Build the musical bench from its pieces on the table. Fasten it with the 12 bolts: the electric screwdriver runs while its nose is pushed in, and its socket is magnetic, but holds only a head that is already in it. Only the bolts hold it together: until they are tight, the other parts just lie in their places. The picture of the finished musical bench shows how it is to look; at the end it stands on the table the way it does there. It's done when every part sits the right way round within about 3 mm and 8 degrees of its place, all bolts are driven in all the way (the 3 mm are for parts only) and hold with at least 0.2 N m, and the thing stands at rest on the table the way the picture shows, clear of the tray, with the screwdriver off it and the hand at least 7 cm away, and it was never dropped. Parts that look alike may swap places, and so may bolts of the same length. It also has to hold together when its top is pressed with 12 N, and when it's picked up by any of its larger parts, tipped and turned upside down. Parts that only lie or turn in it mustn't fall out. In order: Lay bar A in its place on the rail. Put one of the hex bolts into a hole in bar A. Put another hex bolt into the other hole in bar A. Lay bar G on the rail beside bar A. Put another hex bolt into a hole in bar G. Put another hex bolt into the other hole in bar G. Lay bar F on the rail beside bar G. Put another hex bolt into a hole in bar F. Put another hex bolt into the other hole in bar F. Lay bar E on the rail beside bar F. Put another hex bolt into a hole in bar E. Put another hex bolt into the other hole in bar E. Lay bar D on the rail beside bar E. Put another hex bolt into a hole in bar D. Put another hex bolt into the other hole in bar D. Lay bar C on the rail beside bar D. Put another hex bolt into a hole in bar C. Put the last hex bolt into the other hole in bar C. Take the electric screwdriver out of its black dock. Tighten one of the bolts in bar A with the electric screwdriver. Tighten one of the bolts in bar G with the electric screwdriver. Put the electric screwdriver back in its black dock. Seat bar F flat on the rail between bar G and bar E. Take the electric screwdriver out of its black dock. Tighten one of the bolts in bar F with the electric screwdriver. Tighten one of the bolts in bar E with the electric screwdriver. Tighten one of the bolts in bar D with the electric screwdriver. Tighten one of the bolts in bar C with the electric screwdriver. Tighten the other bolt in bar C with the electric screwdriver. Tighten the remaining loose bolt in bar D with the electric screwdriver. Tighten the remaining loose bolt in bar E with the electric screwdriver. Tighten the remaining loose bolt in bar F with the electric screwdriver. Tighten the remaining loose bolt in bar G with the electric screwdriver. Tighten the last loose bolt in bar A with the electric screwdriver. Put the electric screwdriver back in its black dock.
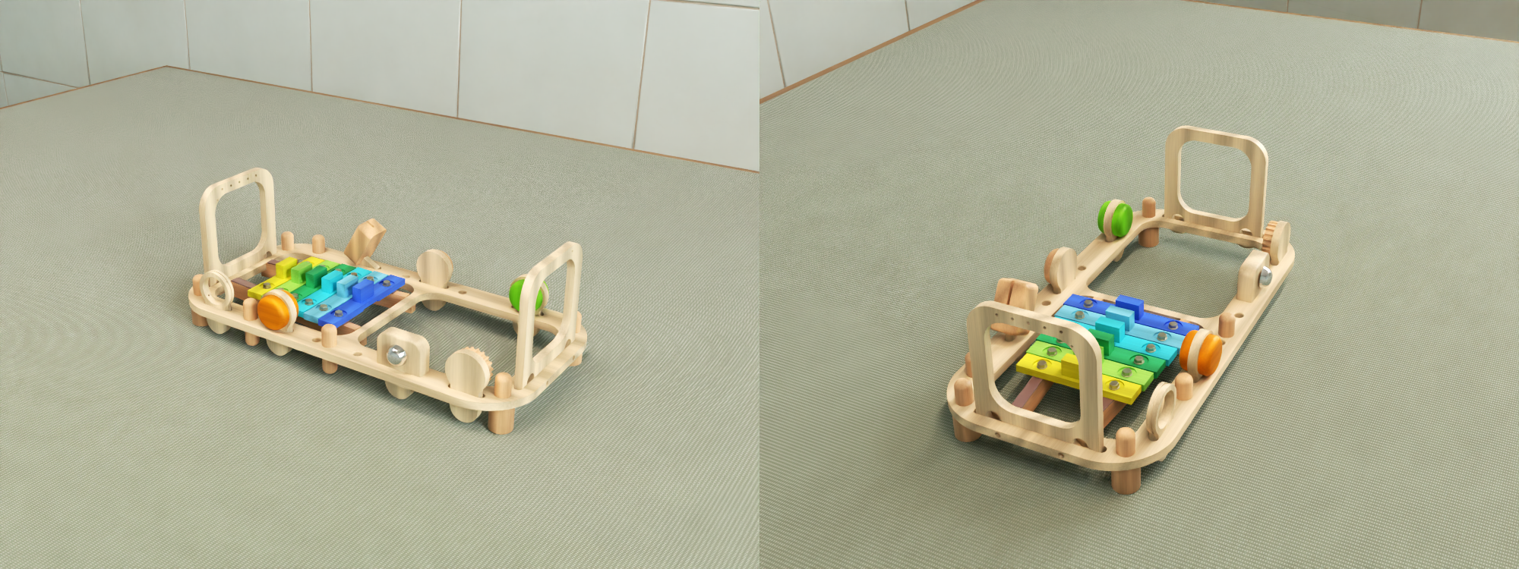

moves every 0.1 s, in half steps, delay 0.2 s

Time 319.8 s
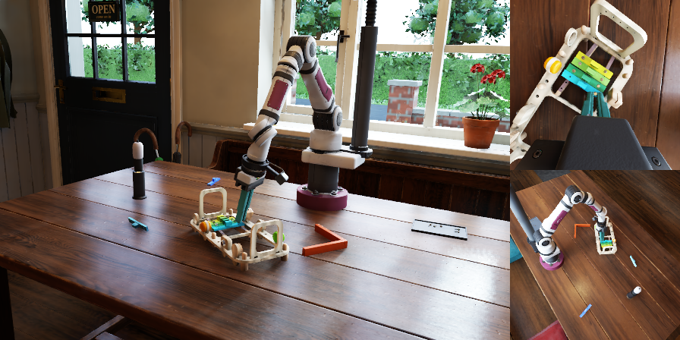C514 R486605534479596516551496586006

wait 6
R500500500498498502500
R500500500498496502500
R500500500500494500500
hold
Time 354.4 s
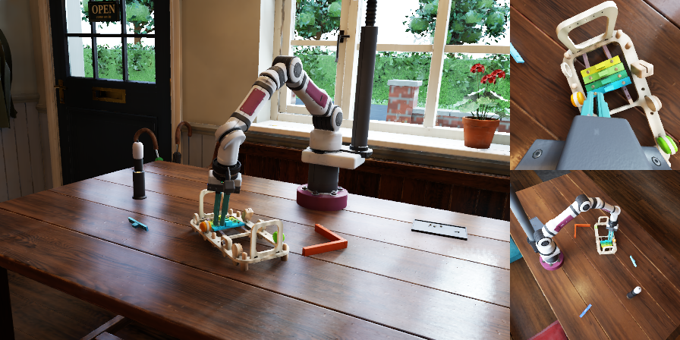C514 R473605526490596524599509508006

hold
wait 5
R500502500
R500506500
R500506500
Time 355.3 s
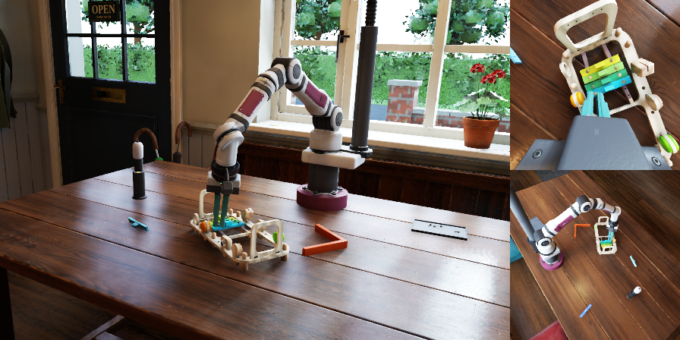C514 R473606525490597524599508507006

R500504500
R500502500
R500502500
hold
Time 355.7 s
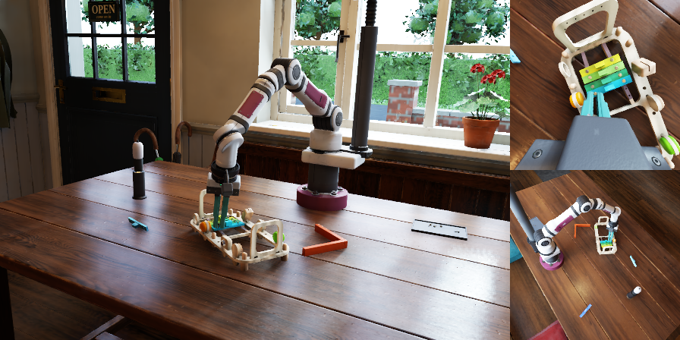C514 R473607525490597524599508507006

hold
hold
hold
hold
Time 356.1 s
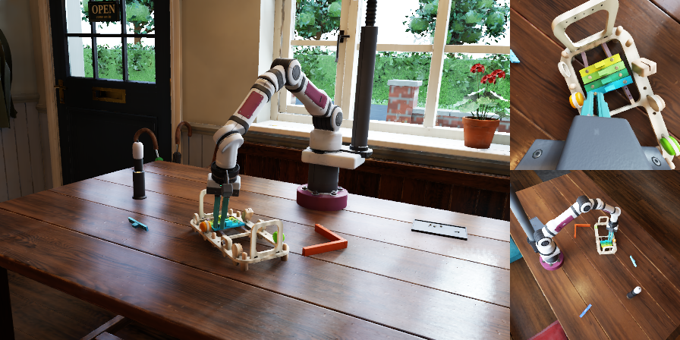C514 R473607525490597524599508507006

R500500500500500500514
R500500500500500500506
hold
hold
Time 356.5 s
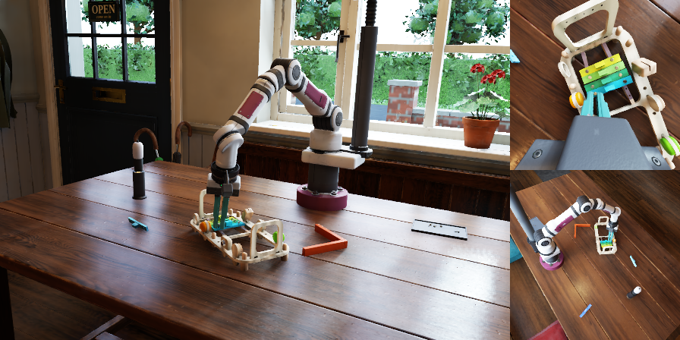C514 R473607525490597524599508507006

hold
hold
hold
hold
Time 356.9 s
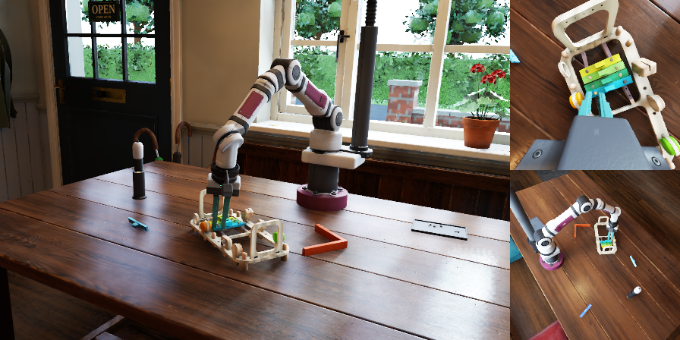C514 R473607525490597524599508507012

hold
hold
hold
hold
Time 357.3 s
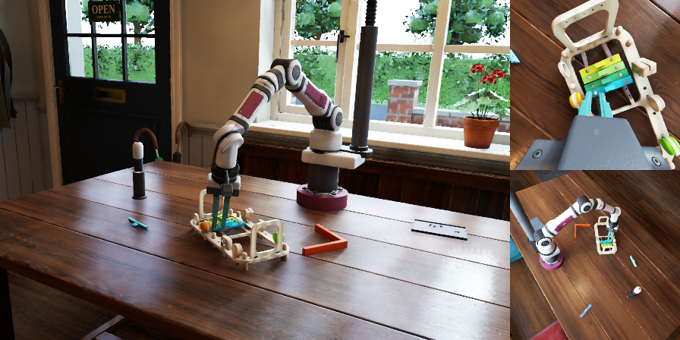C514 R473607525490597524599508507012

hold
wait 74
R500496500
R502476500
R498456498500502500534
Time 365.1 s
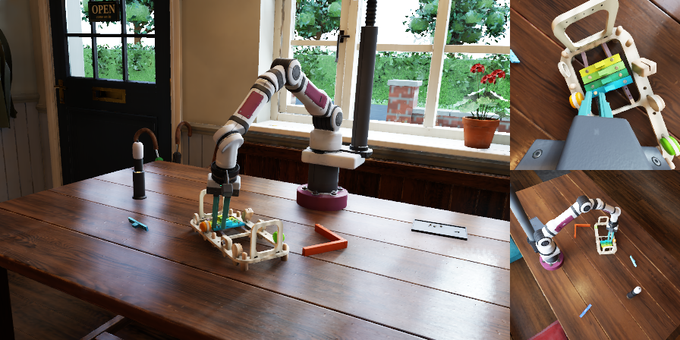C514 R473607525490597524599508507012

R480448500494510499500
R460452501487518498500
R440472505482526499500
R430494509480530502500
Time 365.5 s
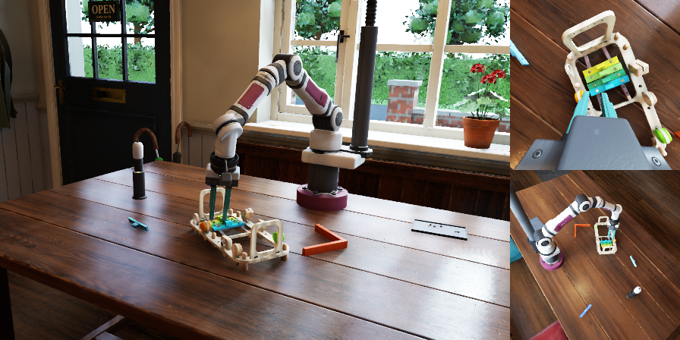C514 R470598525492597521600508503036

R425504514480532502500
R424504518478532502500
R425504522478532504500
R421504523479532506500
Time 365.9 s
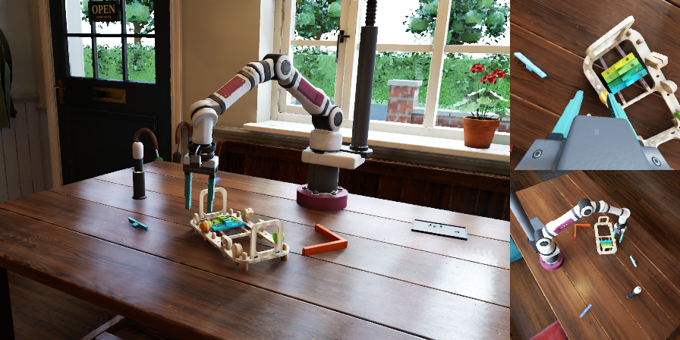C514 R455596527495599509598507480046

R418512528479532506500
R418522532479532506500
R419528536479532508500
R420530539481532510500
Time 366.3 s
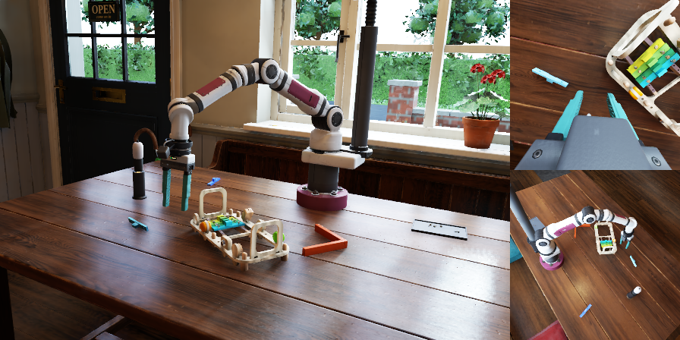C514 R439598533493600495590504457046

R423530545481532510500
R427528546483530509500
R446530537487522507500
R468532522493512505500
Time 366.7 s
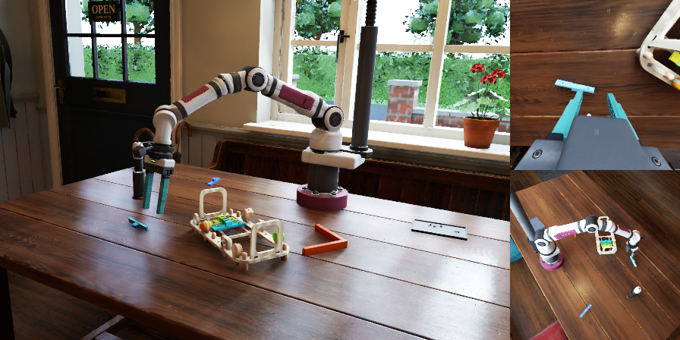C514 R424603540487598485579501439046

R486520511497506505500
R494508503
hold
hold
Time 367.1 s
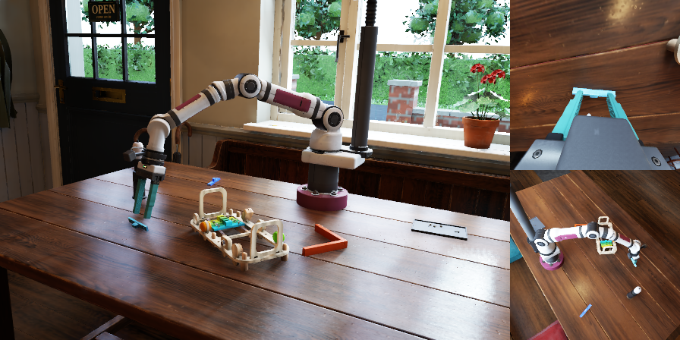C514 R417609546482596480572499430046

hold
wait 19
R500500498500500500484
R488506488
R477514476
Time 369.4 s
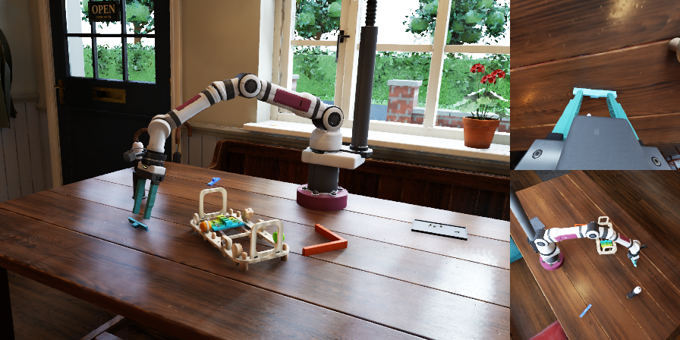C514 R416609546481596480572500430046

R477518476498500502500
R482518481
R490520490
R495522497498500502482
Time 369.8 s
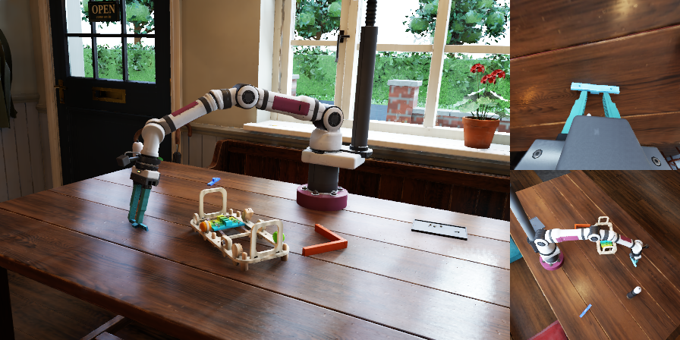C514 R413612542481596480572500430030

hold
R500506500500500500500
hold
hold
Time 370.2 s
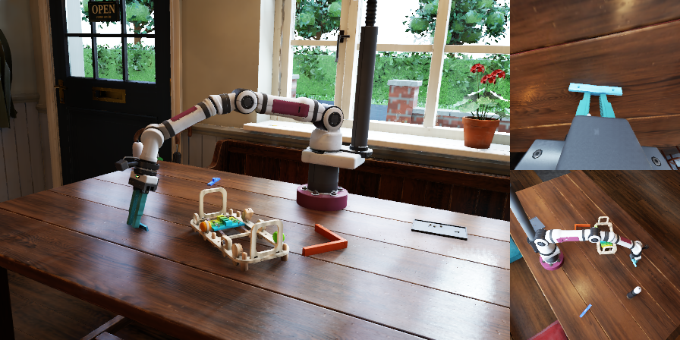C514 R412615541480596479572500430017

R500506500500500500490
hold
hold
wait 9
R502502502
